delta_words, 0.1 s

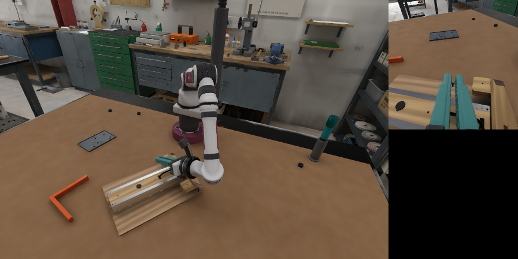R -104 493 542, -70 37 60, 69 15 71, 6. Camera 599, 2 55 83, 100 -4 0

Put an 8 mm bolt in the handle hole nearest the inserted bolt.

R right 51 down 3 near 7 tipaway 7 ccw 9 close 3
